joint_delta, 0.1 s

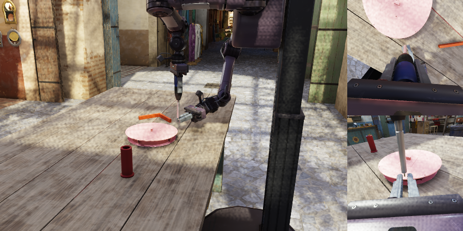R joints 24 37 -107 78 47 17 -132, 365 -19 825, 59 79 -19, 80 -60 0, 10. L joints 88 11 -107 102 -73 -6 32, 373 -8 975, -1 0 -100, 52 -85 0, 37. Torso joints 859. Base. Camera 35 1320 1273, 25 -92 -30, -96 -26 1

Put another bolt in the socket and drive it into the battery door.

R516518490532483477491501 L516507495509504509509463 T498 B500500500
